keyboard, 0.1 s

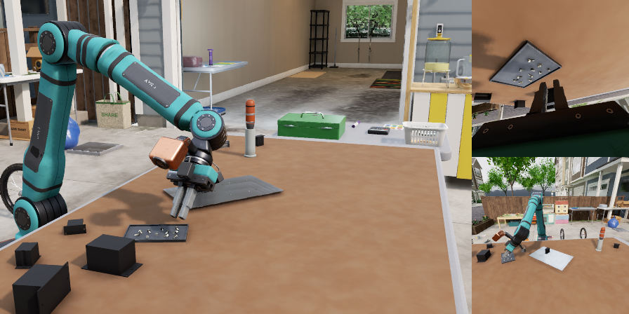R -135 417 1105, -30 77 -57, 88 0 -47, 14. Camera 475, 0 25 97, 100 0 0

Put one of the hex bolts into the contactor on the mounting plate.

> a1 f2 s1 k1 e1
